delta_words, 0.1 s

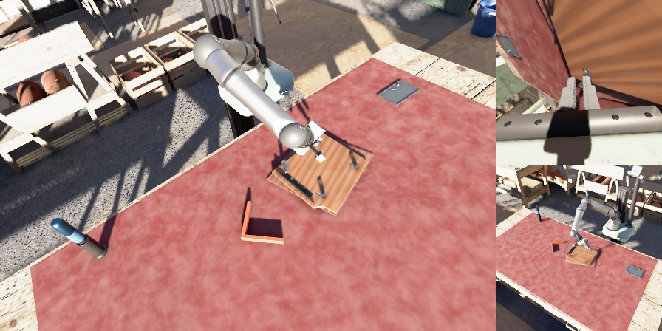R 141 737 682, 43 73 53, -68 65 -34, 10. Base. Camera 808, -11 77 62, 99 15 0

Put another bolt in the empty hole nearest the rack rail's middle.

R right 26 away 20 tipnear 8 ccw 11 tipright 6
